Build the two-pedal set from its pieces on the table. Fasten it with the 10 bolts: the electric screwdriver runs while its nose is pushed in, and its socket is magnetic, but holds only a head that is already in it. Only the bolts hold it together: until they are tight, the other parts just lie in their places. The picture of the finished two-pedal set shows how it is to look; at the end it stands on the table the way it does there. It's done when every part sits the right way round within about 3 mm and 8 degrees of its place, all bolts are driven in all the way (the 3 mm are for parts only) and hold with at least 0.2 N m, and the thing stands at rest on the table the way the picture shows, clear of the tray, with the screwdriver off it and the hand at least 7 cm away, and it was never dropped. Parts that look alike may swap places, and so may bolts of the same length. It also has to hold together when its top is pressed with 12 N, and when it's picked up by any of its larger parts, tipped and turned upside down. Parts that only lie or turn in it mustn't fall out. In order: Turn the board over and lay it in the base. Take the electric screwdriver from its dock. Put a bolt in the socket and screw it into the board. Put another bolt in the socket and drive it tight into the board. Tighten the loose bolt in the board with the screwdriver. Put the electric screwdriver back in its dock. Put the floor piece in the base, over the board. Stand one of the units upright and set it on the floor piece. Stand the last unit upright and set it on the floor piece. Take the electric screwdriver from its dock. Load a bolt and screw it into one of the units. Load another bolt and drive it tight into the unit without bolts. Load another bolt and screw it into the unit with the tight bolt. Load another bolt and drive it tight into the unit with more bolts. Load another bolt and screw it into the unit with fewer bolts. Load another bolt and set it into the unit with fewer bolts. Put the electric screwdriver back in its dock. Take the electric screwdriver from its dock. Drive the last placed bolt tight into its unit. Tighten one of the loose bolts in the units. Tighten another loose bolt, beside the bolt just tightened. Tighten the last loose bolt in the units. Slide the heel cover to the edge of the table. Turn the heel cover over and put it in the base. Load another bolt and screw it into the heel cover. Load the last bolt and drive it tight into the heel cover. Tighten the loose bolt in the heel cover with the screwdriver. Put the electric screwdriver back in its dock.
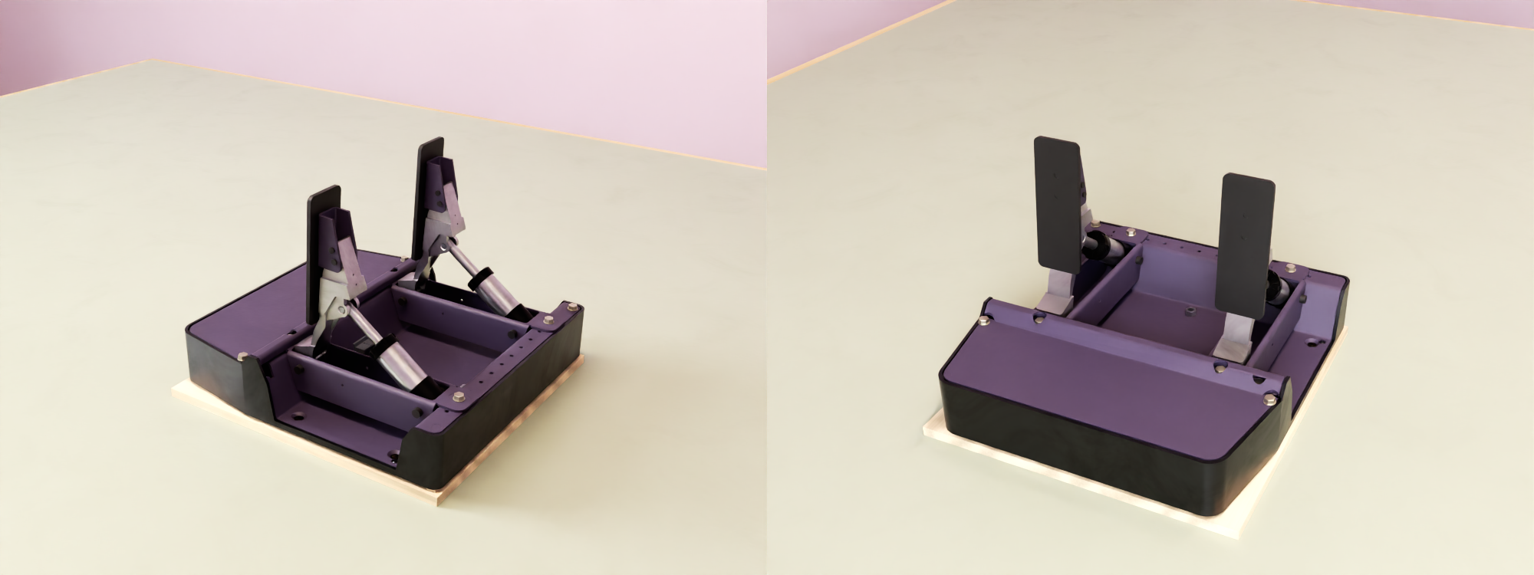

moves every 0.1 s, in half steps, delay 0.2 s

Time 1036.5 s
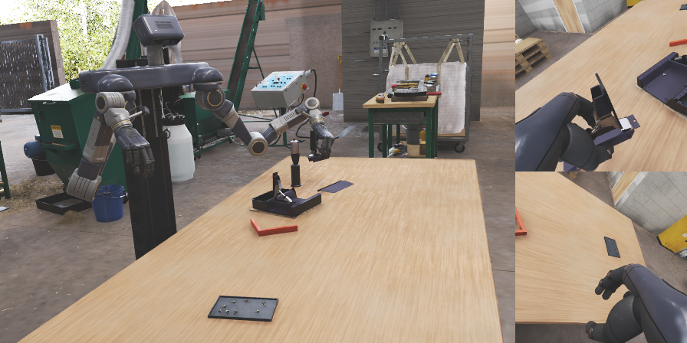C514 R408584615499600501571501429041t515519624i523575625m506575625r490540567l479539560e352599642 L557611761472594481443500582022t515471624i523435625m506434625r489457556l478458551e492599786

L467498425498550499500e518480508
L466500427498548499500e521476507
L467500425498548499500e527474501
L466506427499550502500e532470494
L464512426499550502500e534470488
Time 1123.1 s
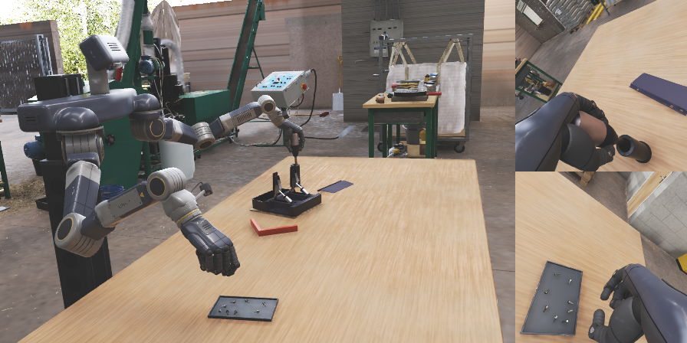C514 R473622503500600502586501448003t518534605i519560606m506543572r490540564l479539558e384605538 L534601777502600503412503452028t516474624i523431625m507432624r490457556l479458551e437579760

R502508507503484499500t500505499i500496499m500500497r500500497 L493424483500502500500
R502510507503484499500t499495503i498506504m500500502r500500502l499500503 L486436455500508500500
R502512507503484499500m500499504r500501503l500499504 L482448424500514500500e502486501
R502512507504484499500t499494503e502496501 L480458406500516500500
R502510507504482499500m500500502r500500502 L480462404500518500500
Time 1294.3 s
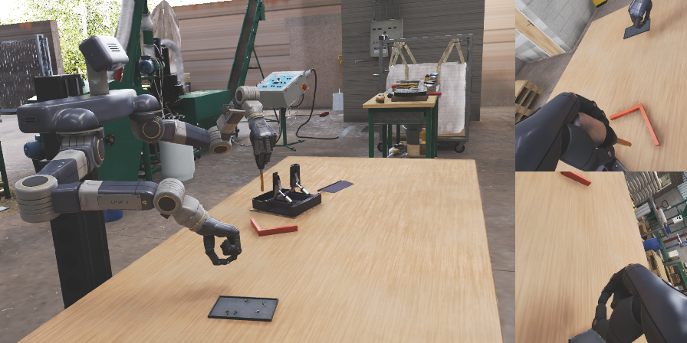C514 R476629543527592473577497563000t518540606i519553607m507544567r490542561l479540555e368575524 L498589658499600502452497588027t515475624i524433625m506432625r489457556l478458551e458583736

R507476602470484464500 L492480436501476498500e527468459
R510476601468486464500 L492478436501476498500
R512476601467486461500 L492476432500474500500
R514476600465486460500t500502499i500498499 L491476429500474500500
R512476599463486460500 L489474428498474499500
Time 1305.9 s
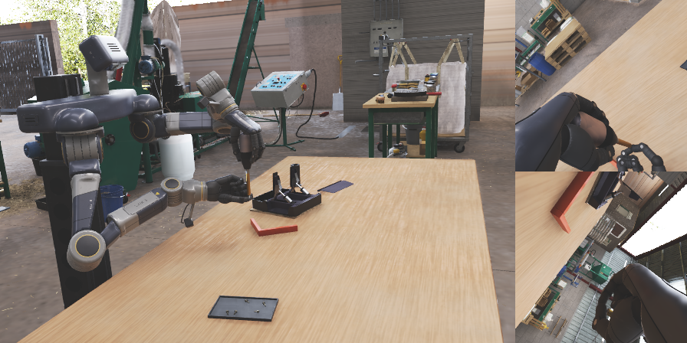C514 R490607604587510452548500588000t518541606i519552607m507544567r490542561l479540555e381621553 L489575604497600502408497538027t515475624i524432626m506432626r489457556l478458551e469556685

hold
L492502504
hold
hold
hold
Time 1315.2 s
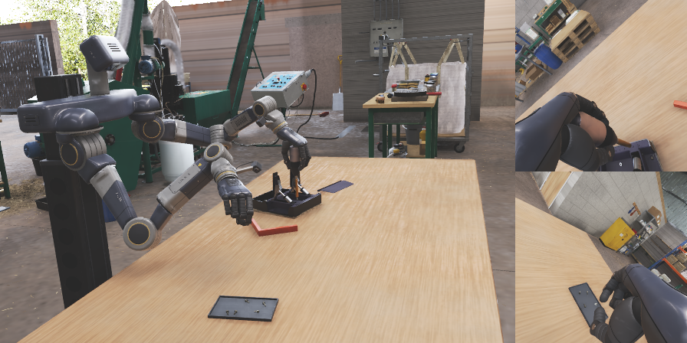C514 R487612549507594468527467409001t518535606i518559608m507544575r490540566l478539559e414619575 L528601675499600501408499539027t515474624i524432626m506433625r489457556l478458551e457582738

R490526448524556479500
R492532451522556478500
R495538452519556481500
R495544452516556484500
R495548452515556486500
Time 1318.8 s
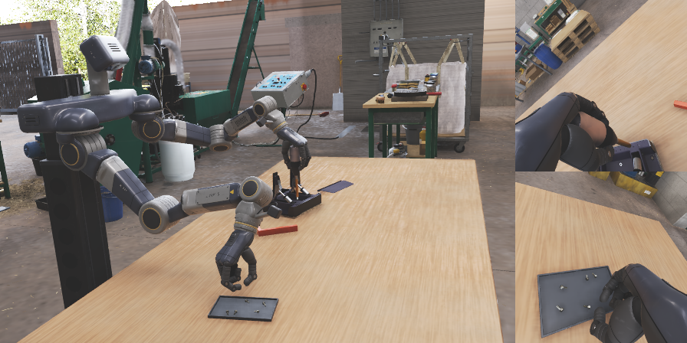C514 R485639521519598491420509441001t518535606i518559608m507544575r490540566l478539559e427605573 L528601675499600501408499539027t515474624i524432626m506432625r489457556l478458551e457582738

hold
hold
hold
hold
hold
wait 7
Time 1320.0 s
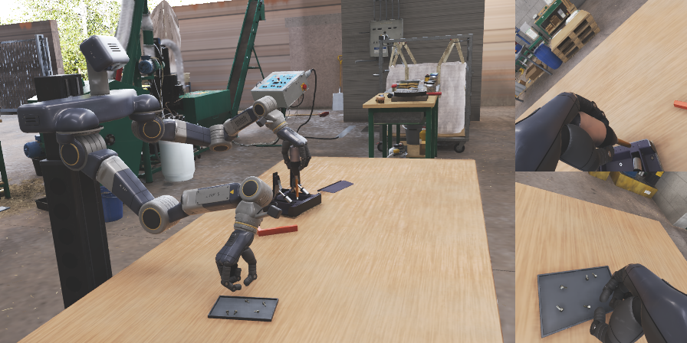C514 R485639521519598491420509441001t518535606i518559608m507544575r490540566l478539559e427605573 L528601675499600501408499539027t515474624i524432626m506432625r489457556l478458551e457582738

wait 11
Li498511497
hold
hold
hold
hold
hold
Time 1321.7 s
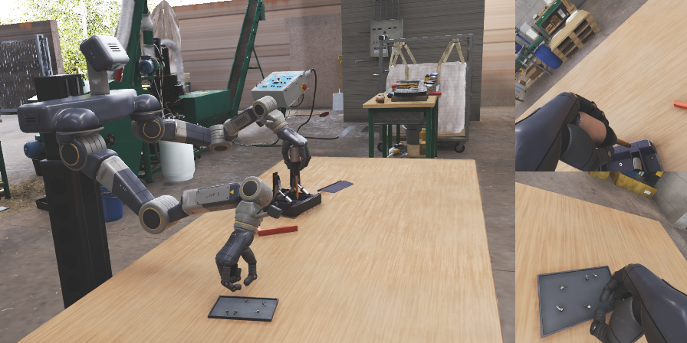C514 R485639521519598491420509441001t518535606i518559608m507544575r490540566l478539559e427605573 L528601675499600501408499539027t515474624i523432626m506432625r489457556l478458551e457582738

hold
hold
hold
hold
hold
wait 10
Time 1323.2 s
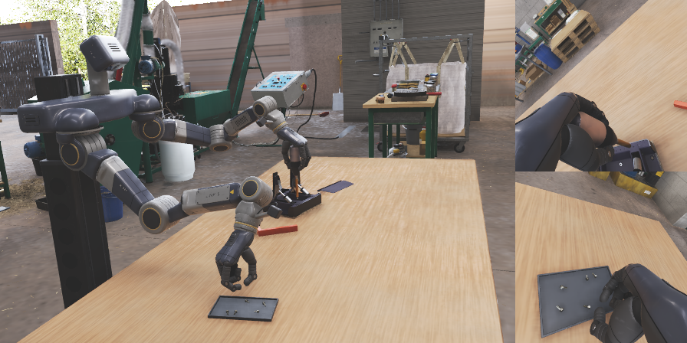C514 R485639521519598491420509441001t518535606i518559608m507544575r490540566l478539559e427605573 L528601675499600501408499539027t515474624i523432626m506432625r489457556l478458551e457582738

hold
hold
hold
Lm501508498
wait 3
Lm500509497
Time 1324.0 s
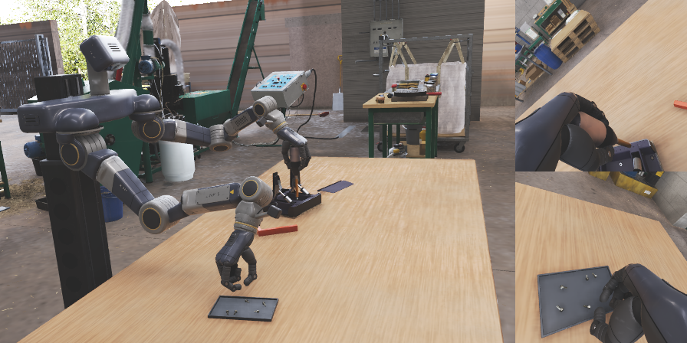C514 R485639521519598491420509441001t518535606i518559608m507544575r490540566l478539559e427605573 L528601675499600501408499539027t515474624i523432626m506432626r489457556l478458551e457582738

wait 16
Li499510497
hold
hold
hold
Lm499509497
Lt503479494
hold
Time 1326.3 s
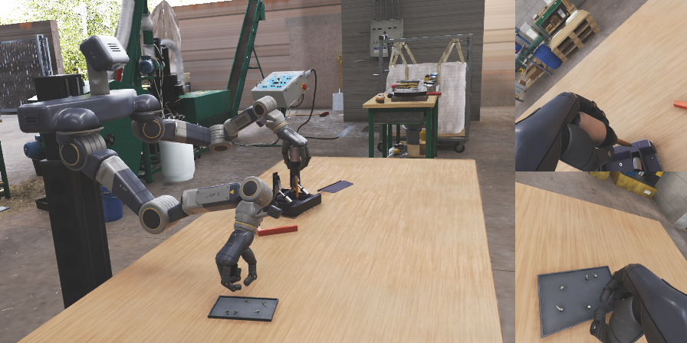C514 R485639521519598491420509441001t518535606i518559608m507544575r490540566l478539559e427605573 L528601675499600501408499539027t515475624i524433626m507432626r489457556l478458551e457582738

hold
hold
hold
hold
Lt502479494
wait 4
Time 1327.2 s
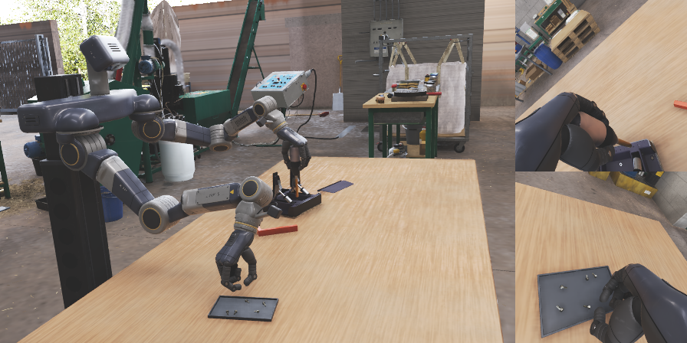C514 R485639521519598491420509441001t518535606i518559608m507544575r490540566l478539559e427605573 L528601675499600501408499539027t515475624i524432626m506433626r489457556l478458551e457582738

hold
Lt501479494
hold
hold
hold
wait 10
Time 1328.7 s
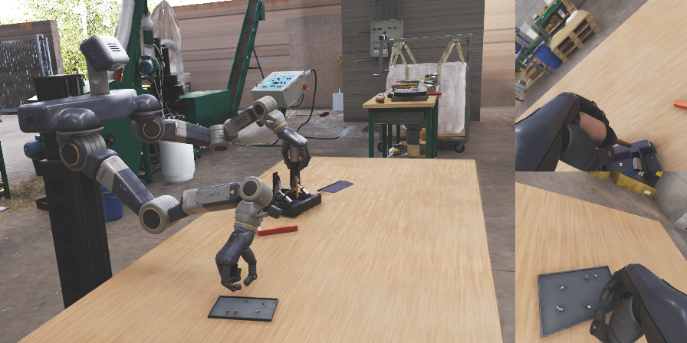C514 R485639521519598491420509441001t518535606i518559608m507544575r490540566l478539559e427605573 L528601675499600501408499539027t515474624i524433626m506433626r489457556l478458551e457582738

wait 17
Lm500509496
hold
hold
hold
hold
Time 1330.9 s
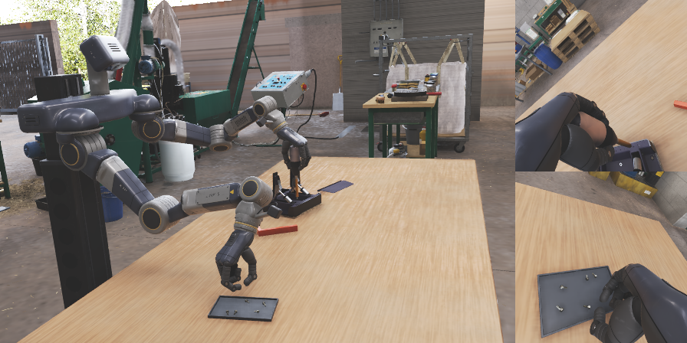C514 R485639521519598491420509441001t518535606i518559608m507544575r490540566l478539559e427605573 L528601675499600501408499539027t515475624i524433626m506433625r489457556l478458551e457582738

hold
hold
hold
hold
hold
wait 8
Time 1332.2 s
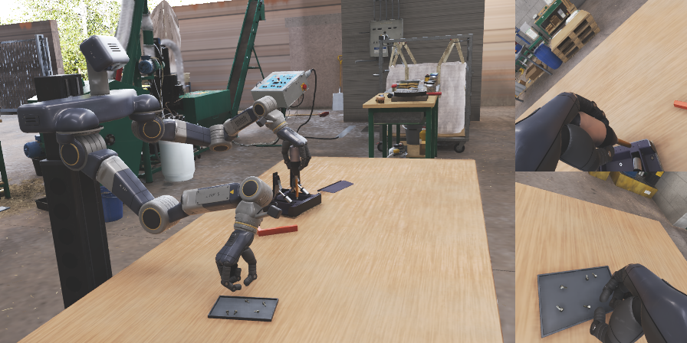C514 R485639521519598491420509441001t518535606i518559608m507544575r490540566l478539559e427605573 L528601675499600501408499539027t515475624i524433626m506433625r489457556l478458551e457582738

hold
hold
hold
hold
hold
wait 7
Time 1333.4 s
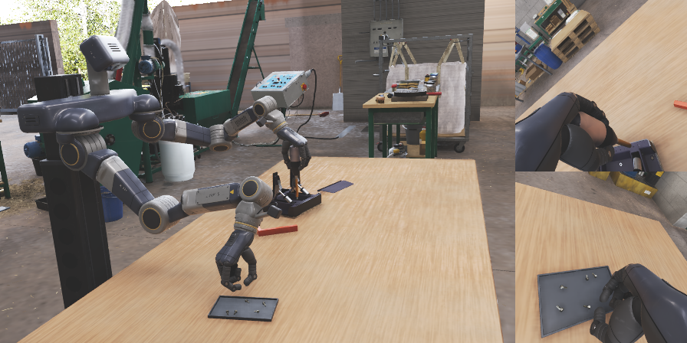C514 R485639521519598491420509441001t518535606i518559608m507544575r490540566l478539559e427605573 L528601675499600501408499539027t515475624i524433626m506433625r489457556l478458551e457582738

hold
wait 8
Lm501509497
hold
hold
hold
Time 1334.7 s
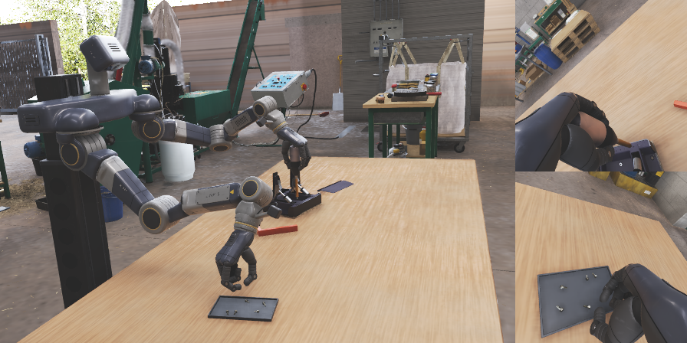C514 R485639521519598491420509441001t518535606i518559608m507544575r490540566l478539559e427605573 L528601675499600501408499539027t515475624i524433626m507432626r489457556l478458551e457582738

Lm499509497
hold
hold
Lt502479494
hold
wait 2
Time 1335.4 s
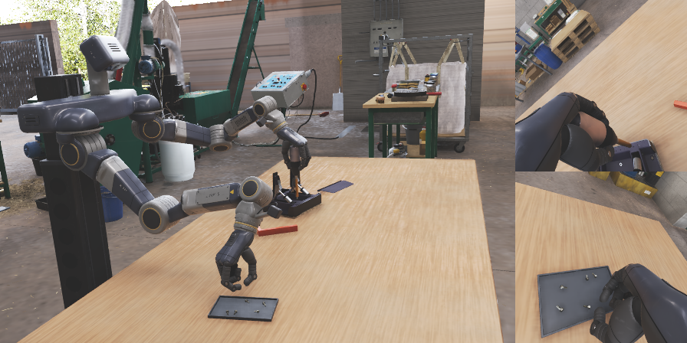C514 R485639521519598491420509441001t518535606i518559608m507544575r490540566l478539559e427605573 L528601675499600501408499539027t515474624i524433626m506432626r489457556l478458551e457582738

hold
hold
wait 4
L497500501
L497506501
L496510501t503479494
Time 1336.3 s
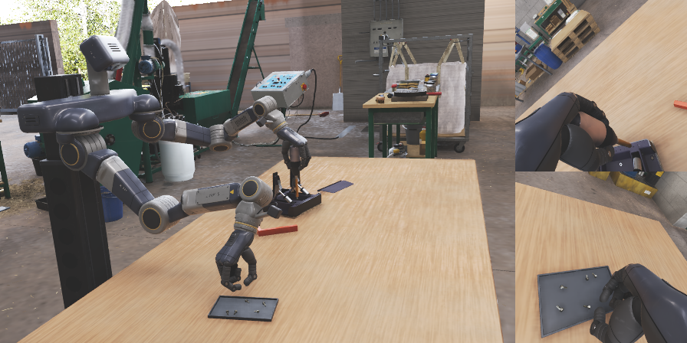C514 R485639521519598491420509441001t518535606i518559608m507544575r490540566l478539559e427605573 L528601675499600501408499539027t515474624i524433626m506432626r489457556l478458551e457582738

L496510499
L498506499
L498504499
L498504499
L497502501
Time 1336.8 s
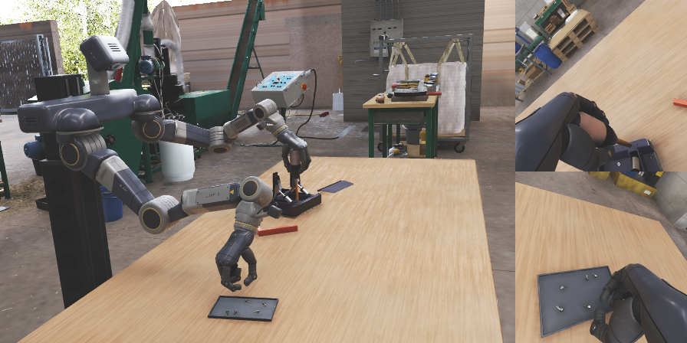C514 R485639521519598491420509441001t518535606i518559608m507544575r490540566l478539559e427605573 L528604675499600501408499539027t516474624i524432626m506433626r489457556l478458551e456584738

L496500501
L496500499
L498500499t501479493
hold
hold
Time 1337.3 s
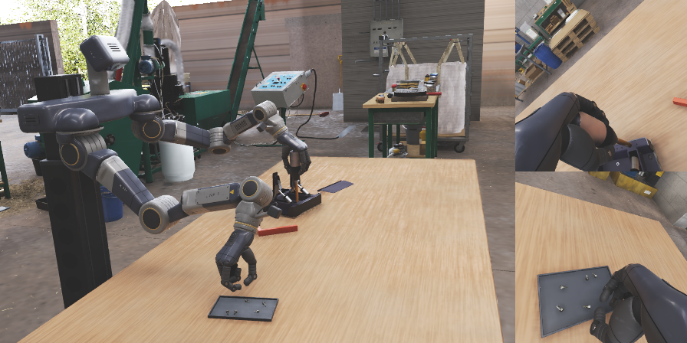C514 R485639521519598491420509441001t518535606i518559608m507544575r490540566l478539559e427605573 L528605675499600501408499539027t516474624i524432626m506433626r489457556l478458551e456585738

Lt502479494
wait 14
L496498499
L496500499
hold
L496500499
hold
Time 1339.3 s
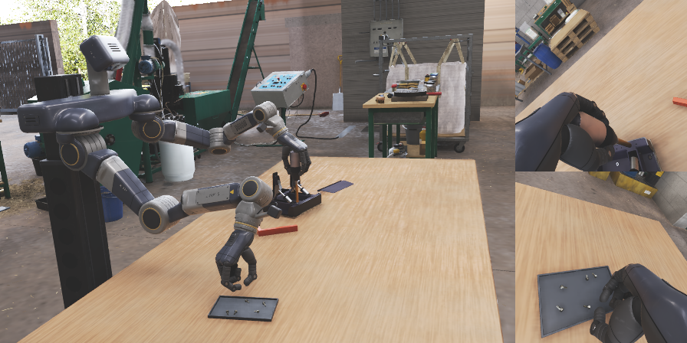C514 R485639521519598491420509441001t518535606i518559608m507544575r490540566l478539559e427605573 L528606675499600501408499539027t515474624i524432626m506432626r489457556l478458551e456585738

L497500497
hold
L497500497
hold
hold
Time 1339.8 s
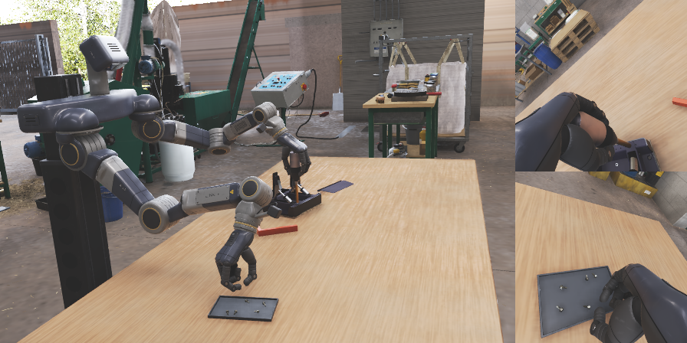C514 R484639521519598491420509441001t518535606i518559608m507544575r490540566l478539559e427605573 L528606674499600501408499539027t515474624i524433626m506432626r489457556l478458551e456585738

L498500499
L497500501
L499500504
hold
hold
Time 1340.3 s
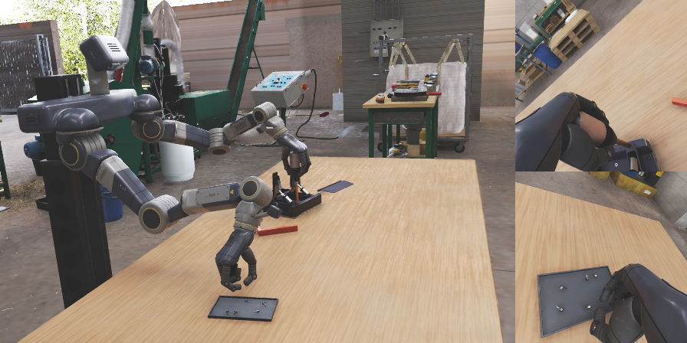C514 R484639521519598491420509441001t518535606i518559608m507544575r490540566l478539559e427605573 L528606674499600501408499539027t515474624i524433625m506432626r489457556l478458551e456585738

hold
hold
hold
hold
hold
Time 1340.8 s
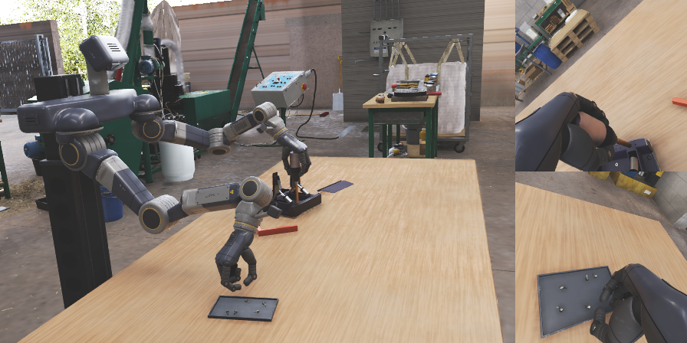C514 R484639521519598491420509441001t518535606i518559608m507544575r490540566l478539559e427605573 L528606675499600501408499539027t515474624i524433625m506433626r489457556l478458551e456586738

hold
hold
hold
hold
hold
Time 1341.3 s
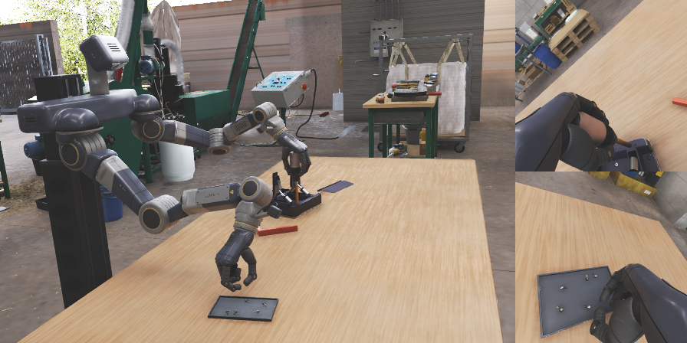C514 R484639521519598491420509441001t518535606i518559608m507544575r490540566l478539559e427605573 L528606675499600501408499539027t515474624i524433625m506433626r489457556l478458551e456586738

hold
hold
hold
hold
hold
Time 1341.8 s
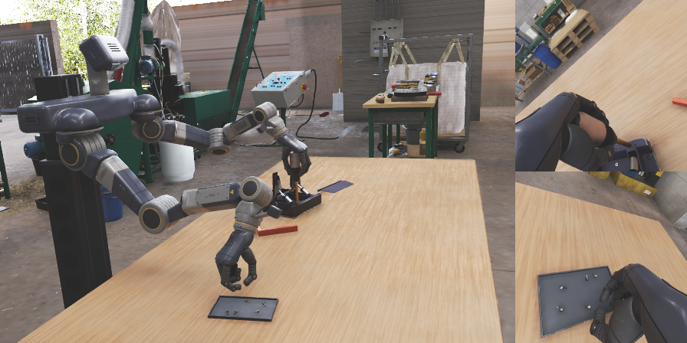C514 R484639521519598491420509441001t518535606i518559608m507544575r490540566l478539559e427605573 L528606675499600501408499539027t515474624i524433625m506433626r489457556l478458551e456586738

hold
hold
hold
hold
hold
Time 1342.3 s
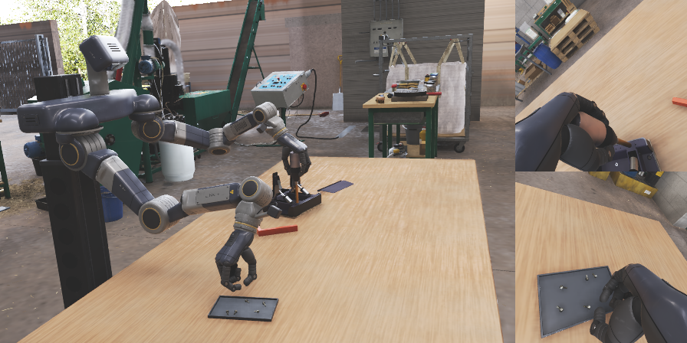C514 R484639521519598491420509441001t518535606i518559608m507544575r490540566l478539559e427605573 L528606675499600501408499539027t515474624i524433625m506433626r489457556l478458551e456586738

hold
hold
hold
hold
hold
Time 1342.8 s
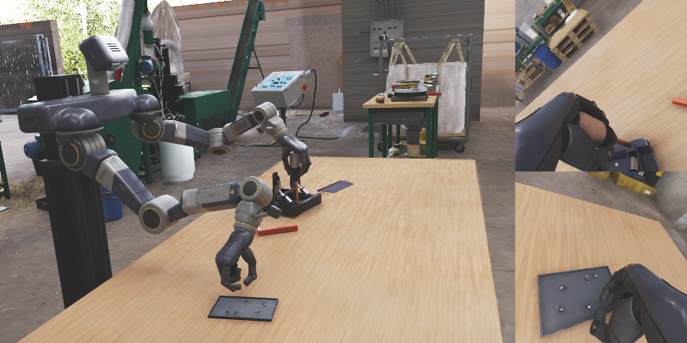C514 R484639521519598491420509441001t518535606i518559608m507544575r490540566l478539559e427605573 L528606675499600501408499539027t515474624i524433625m506433626r489457556l478458551e456586738

hold
hold
hold
hold
hold
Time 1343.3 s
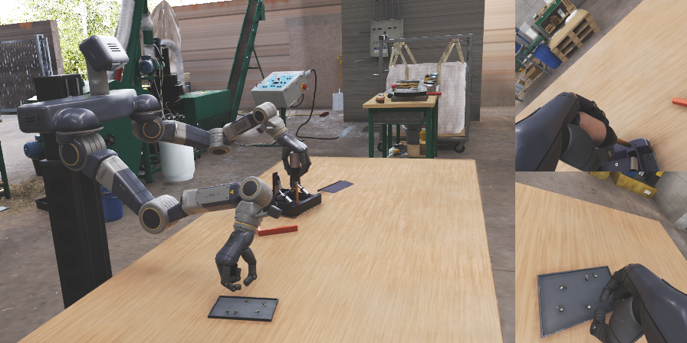C514 R484639521519598491420509441001t518535606i518559608m507544575r490540566l478539559e427605573 L528606675499600501408499539027t515474624i524433625m506433626r489457556l478458551e456586738

hold
hold
hold
hold
Lt501479494
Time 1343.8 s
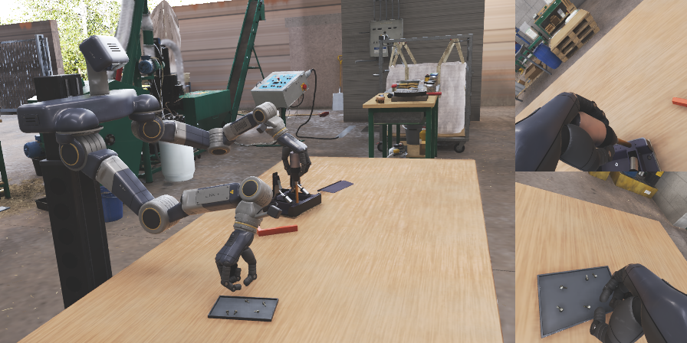C514 R484639521519598491420509441001t518535606i518559608m507544575r490540566l478539559e427605573 L528606675499600501408499539027t515474624i524433625m506433626r489457556l478458551e456586738

hold
hold
hold
hold
Lt502479494
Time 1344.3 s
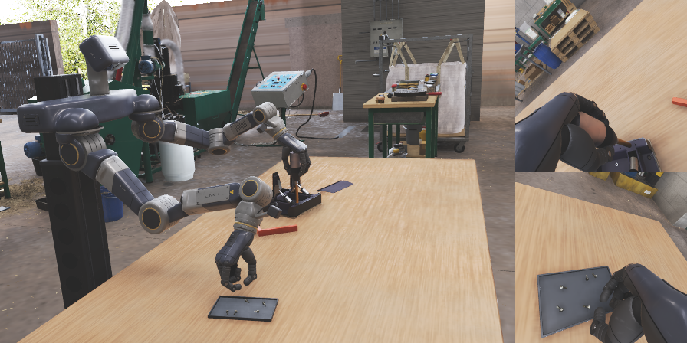C514 R484639521519598491420509441001t518535606i518559608m507544575r490540566l478539559e427605573 L528606675499600501408499539027t515474624i524433625m506432626r489457556l478458551e456586738

hold
hold
hold
hold
hold
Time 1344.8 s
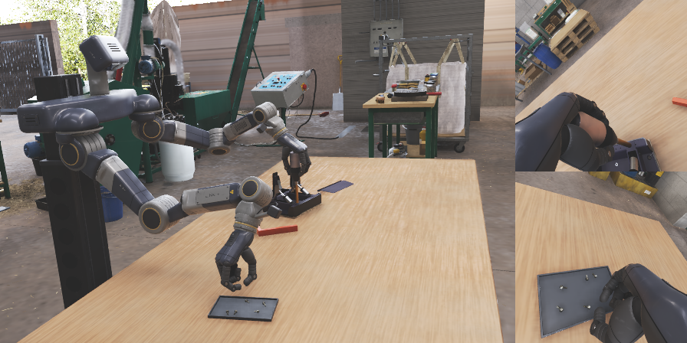C514 R484639521519598491420509441001t518535606i518559608m507544575r490540566l478539559e427605573 L528606675499600501408499539027t515474624i524433625m506432626r489457556l478458551e456586738

hold
hold
hold
hold
hold
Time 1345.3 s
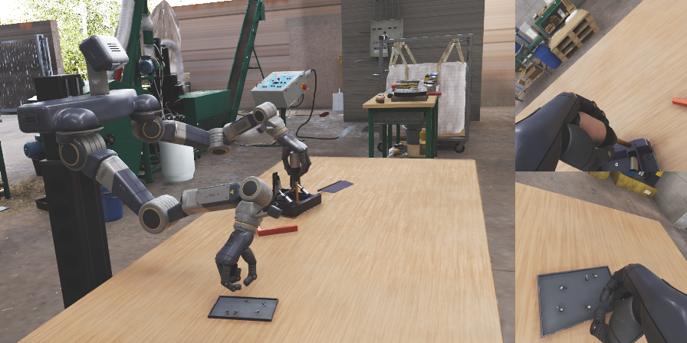C514 R484639521519598491420509441001t518535606i518559608m507544575r490540566l478539559e427605573 L528606675499600501408499539027t515474624i524433625m506432626r489457556l478458551e456586738

hold
hold
hold
hold
hold
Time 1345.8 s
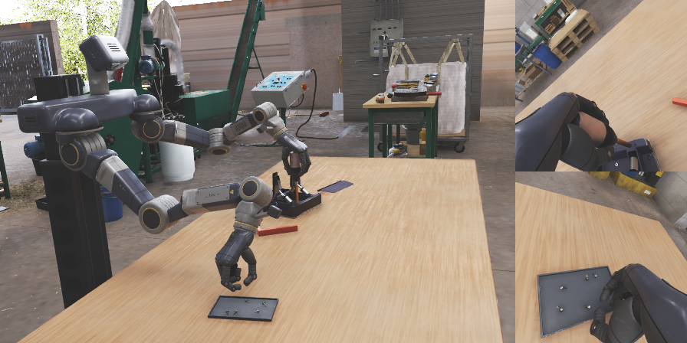C514 R484639521519598491420509441001t518535606i518559608m507544575r490540566l478539559e427605573 L528606675499600501408499539027t515474624i524433625m506432626r489457556l478458551e456586738

hold
hold
hold
hold
hold
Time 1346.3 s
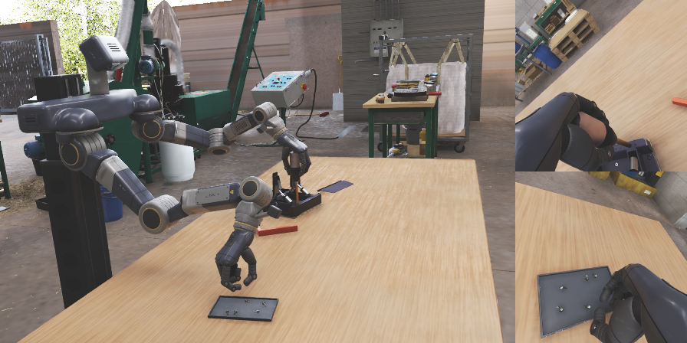C514 R484639521519598491420509441001t518535606i518559608m507544575r490540566l478539559e427605573 L528606675499600501408499539027t515474624i524433625m506432626r489457556l478458551e456586738

hold
hold
hold
hold
hold
